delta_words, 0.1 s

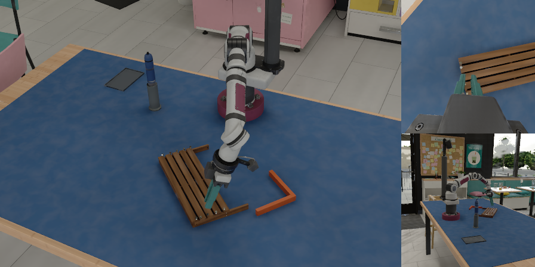R -37 1060 1049, -32 95 1, -7 -3 100, 12. Camera 1130, -3 61 79, 100 6 0

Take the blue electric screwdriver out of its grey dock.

R left 14 up 13 away 36 tipaway 1 cw 6 tipleft 1
